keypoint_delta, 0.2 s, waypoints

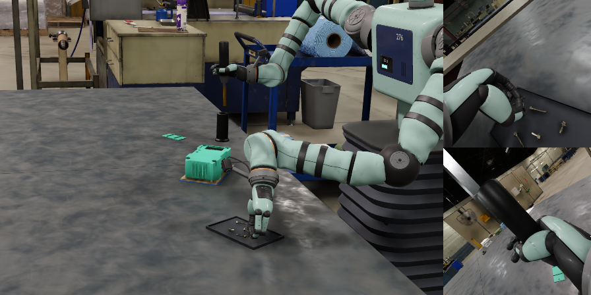R -19 328 2051, -77 0 -64, -64 0 77, 0, tips 13 48 97, 19 40 103, 3 27 99. L 80 555 1260, -20 98 -8, -22 3 97, 0, tips 15 -34 90, 16 -44 92, 5 -37 57. Base. Camera 566, 1 27 96, 100 -3 0

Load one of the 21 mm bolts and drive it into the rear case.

R501499499498500501498500501t506518488i495482489m499497497 L501494501500501498500501498t501493496i501506496m500500497 B500501500
